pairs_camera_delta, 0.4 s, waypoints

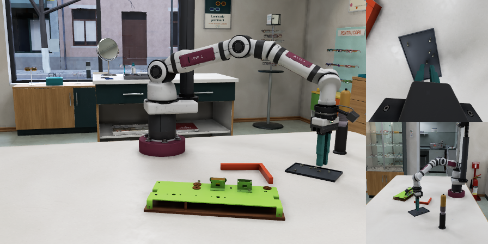R 423 119 1143, 0 97 23, 81 -14 58, 13. Camera 385, 1 -98 -20

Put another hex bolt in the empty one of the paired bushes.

position x=-4 y=+21 z=+9 rotation rx=+1.0 ry=+1.2 rz=-2.5
